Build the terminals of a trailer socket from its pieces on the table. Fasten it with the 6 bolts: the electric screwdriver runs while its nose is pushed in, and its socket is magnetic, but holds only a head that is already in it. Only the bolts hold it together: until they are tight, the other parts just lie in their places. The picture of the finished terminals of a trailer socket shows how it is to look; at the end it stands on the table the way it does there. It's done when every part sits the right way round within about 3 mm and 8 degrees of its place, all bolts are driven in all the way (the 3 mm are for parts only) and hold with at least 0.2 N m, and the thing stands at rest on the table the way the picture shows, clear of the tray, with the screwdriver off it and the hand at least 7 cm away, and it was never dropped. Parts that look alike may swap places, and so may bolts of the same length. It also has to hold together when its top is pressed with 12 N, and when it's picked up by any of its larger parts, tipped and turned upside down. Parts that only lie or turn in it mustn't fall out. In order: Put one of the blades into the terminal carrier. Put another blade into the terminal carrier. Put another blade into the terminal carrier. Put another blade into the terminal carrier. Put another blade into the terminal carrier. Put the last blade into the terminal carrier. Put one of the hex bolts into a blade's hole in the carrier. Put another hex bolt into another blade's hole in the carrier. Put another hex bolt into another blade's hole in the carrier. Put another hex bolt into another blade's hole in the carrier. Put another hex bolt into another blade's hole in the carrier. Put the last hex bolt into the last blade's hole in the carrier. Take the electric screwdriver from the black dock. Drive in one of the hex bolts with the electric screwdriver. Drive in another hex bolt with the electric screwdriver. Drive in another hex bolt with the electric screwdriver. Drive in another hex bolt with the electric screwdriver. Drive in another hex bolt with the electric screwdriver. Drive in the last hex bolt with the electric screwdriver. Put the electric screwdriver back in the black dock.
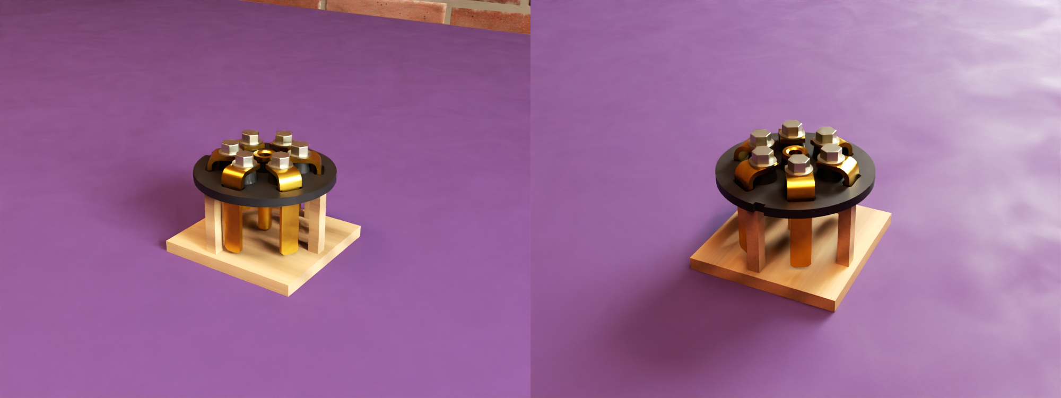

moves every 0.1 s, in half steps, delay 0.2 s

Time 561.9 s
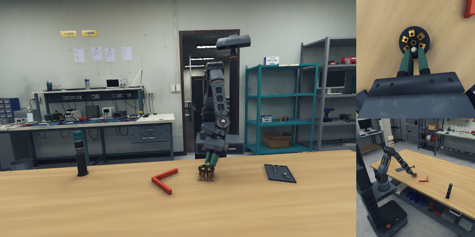C508 R532584430461581456426501567015e553476503

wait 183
R501496502
R508488507
R517480512
R528480513505498497500
R539484512511496495505
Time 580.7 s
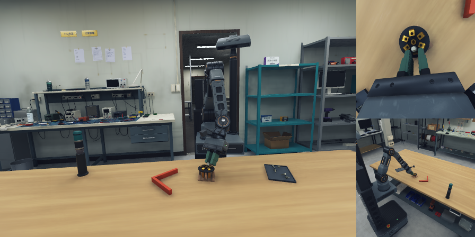C508 R532583430461581457426500567015e553475504

R552490511517494494500
R562494508522490491500
R569498505525488488500
R570500506529488486500
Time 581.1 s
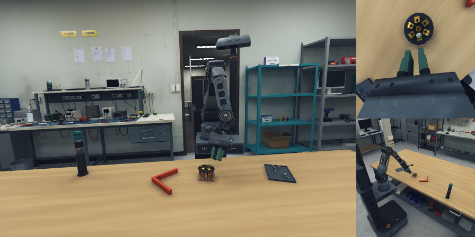C508 R541580433464585462424498565015e556473508

R570502506531486485500
R569502505532486484500
R567502506532486484500
R564500505532486484500
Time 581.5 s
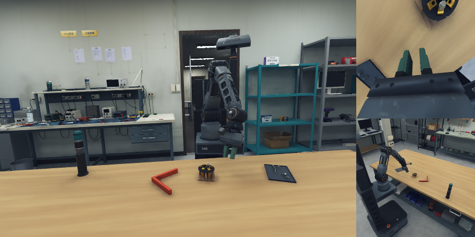C508 R556580435476594477418492557020e559474507

R561500506532486484500
R561500506532486484500
R561502506532486484500
R558500505532486484500
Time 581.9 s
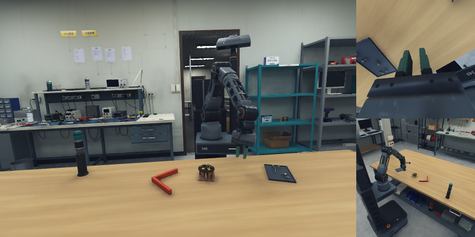C508 R570580437488599499412489545020e563477502

R558500505533486486500
R561498506533486486500
R563498507532488484500
R565498506532488484500
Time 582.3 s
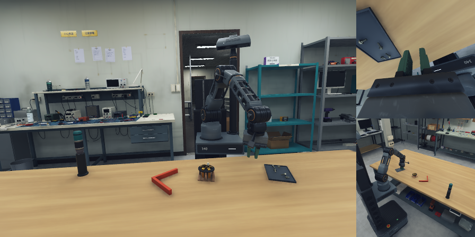C508 R583579438497597522406490533020e567483495

R567498506532486484500
R570500506531486485500
R570504506527488487500
R563510505523490489500
